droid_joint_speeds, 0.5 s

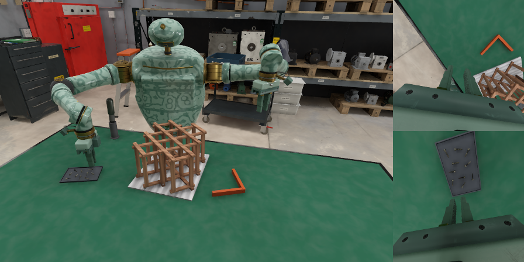R joints 97 48 -90 92 -127 104 -83, 561 -278 80, 0 0 -100, -100 -8 0, 13. L joints 124 76 -86 106 159 -144 124, 440 419 274, 0 0 -100, 56 -83 0, 26. Torso joints 220. Base. Camera 1320 127 628, -88 2 -47, 1 100 2

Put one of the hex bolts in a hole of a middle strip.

[0.00, -0.09, 0.02, -0.18, -0.03, 0.13, 0.42, 0.89, 0.00, 0.00, 0.00, 0.00, 0.00, 0.00, 0.00, 0.76, 0.000, 0.000, 0.000, 0.000]
